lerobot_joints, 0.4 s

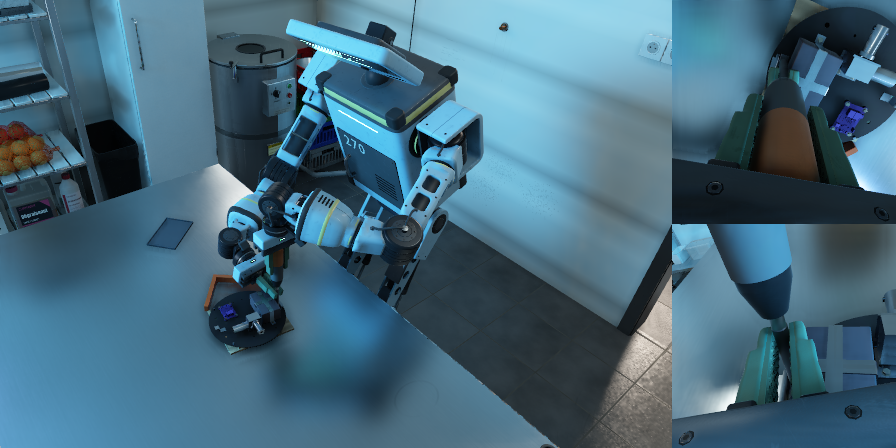R joints 63 -6 -36 45 97 -66 87, 533 134 74, -10 97 -24, 99 11 1, 10. L joints 91 27 -68 90 71 -101 -33, 531 139 170, 1 0 -100, 100 -1 1, 34. Torso joints 447. Base. Camera 1127 1029 1113, -53 -60 -60, -77 64 5
{"right_j1.pos": 62.8, "right_j2.pos": -5.5, "right_j3.pos": -35.6, "right_j4.pos": 45.0, "right_j5.pos": 96.9, "right_j6.pos": -66.5, "right_j7.pos": 87.3, "right_grip.pos": 9, "left_j1.pos": 91.3, "left_j2.pos": 27.2, "left_j3.pos": -68.3, "left_j4.pos": 90.5, "left_j5.pos": 70.7, "left_j6.pos": -101.4, "left_j7.pos": -32.6, "left_grip.pos": 31, "t1.pos": 447.0, "forward.pos": 0.0, "left.pos": 0.0, "turn_left.pos": 0.0}

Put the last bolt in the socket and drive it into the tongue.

{"right_j1.pos": 67.7, "right_j2.pos": -8.1, "right_j3.pos": -35.3, "right_j4.pos": 35.0, "right_j5.pos": 98.4, "right_j6.pos": -72.0, "right_j7.pos": 81.5, "right_grip.pos": 0, "left_j1.pos": 91.3, "left_j2.pos": 27.2, "left_j3.pos": -68.3, "left_j4.pos": 90.5, "left_j5.pos": 70.7, "left_j6.pos": -101.4, "left_j7.pos": -32.6, "left_grip.pos": 0, "t1.pos": 447.0, "forward.pos": 0.0, "left.pos": 0.2, "turn_left.pos": 0.0}
